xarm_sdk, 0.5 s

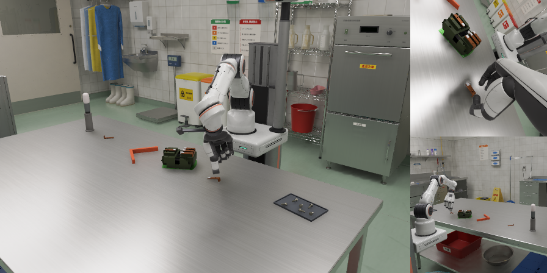R 589 263 38, -2 21 -98, -78 -62 -12, 18, tips 24 39 155, 24 95 157, 9 62 105, -14 57 94, -30 55 85. Base. Camera 1531 1021 598, -71 -62 -33, -65 76 -1
arm.set_servo_cartesian([588.8, 262.6, 38.0, -173.3, 10.1, -50.4])
arm.set_gripper_position(114)
arm.move_thumb(24.3, 38.8, 154.9)
arm.move_index(24.1, 95.0, 156.5)
arm.move_middle(9.2, 61.8, 105.0)
arm.move_ring(-13.7, 57.1, 93.9)
arm.move_little(-30.3, 55.2, 84.5)
base.move(0.0, 0.0, 0.0)

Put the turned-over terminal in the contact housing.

arm.set_servo_cartesian([588.8, 264.3, 27.9, -179.3, 14.3, -76.1])
arm.set_gripper_position(73)
arm.move_thumb(24.3, 43.9, 154.9)
arm.move_index(24.1, 90.0, 156.6)
arm.move_middle(9.1, 61.9, 104.7)
arm.move_ring(-13.7, 57.1, 94.1)
arm.move_little(-29.8, 55.4, 84.1)
